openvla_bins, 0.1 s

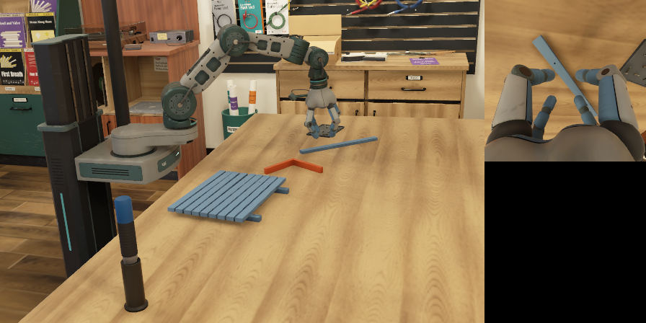R 288 -109 2039, 16 92 36, 81 -33 48, 58, tips 0 -38 158, 38 0 157, 0 39 157, -39 0 157. Base. Camera 1400, -5 -94 -32

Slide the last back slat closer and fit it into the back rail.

130 128 129 124 108 126 92 128 128 128 128 128 128 128 128 128 128 128 128 128 128 128
